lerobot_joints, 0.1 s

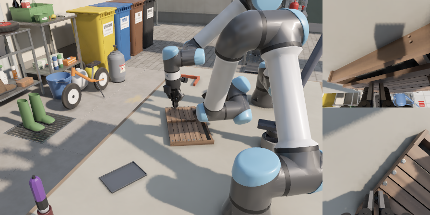R joints 21 18 115 128 96 136, 489 -141 814, -5 -12 -99, -90 43 -1, 6. L joints 60 35 121 194 121 34, 360 -110 811, 71 -20 -68, 26 97 -1, 8. Camera 72 1046 1454, 34 -82 -47, -93 -38 -2
{"right_j1.pos": 20.5, "right_j2.pos": 18.3, "right_j3.pos": 114.5, "right_j4.pos": 127.8, "right_j5.pos": 95.5, "right_j6.pos": 136.1, "right_grip.pos": 7, "left_j1.pos": 59.5, "left_j2.pos": 35.2, "left_j3.pos": 121.2, "left_j4.pos": 194.4, "left_j5.pos": 120.8, "left_j6.pos": 33.7, "left_grip.pos": 9}

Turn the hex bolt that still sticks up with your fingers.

{"right_j1.pos": 20.6, "right_j2.pos": 18.5, "right_j3.pos": 114.9, "right_j4.pos": 128.3, "right_j5.pos": 95.6, "right_j6.pos": 144.7, "right_grip.pos": 0, "left_j1.pos": 59.1, "left_j2.pos": 36.4, "left_j3.pos": 121.2, "left_j4.pos": 194.0, "left_j5.pos": 119.7, "left_j6.pos": 33.8, "left_grip.pos": 10}
